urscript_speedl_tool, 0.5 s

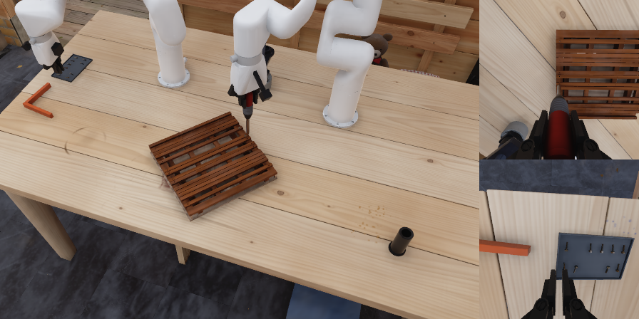R -704 1052 1294, 1 99 10, 30 -10 95, 8. L 18 893 948, 1 100 0, -86 1 -51, 32. Camera 1122, -1 78 62, 100 1 0

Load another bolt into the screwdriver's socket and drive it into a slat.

speedl(in_tool([0.068, 0.111, 0.051, 0.15, 0.33, 0.16]), a=5) # right
rq_move(229) # right
speedl(in_tool([0.000, 0.000, 0.000, 0.00, 0.00, 0.00]), a=5) # left
rq_move(255) # left
